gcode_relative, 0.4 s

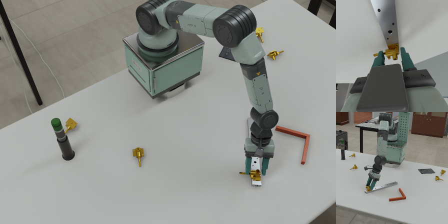R 572 2 44, 31 -25 -92, 63 78 1, 47. Camera 962 -648 1276, -50 35 -79, 57 82 0

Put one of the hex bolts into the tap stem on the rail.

G91 G1 X-2.5 Y2.2 Z7.4 A0.0 B0.0 C0.0 S46.6
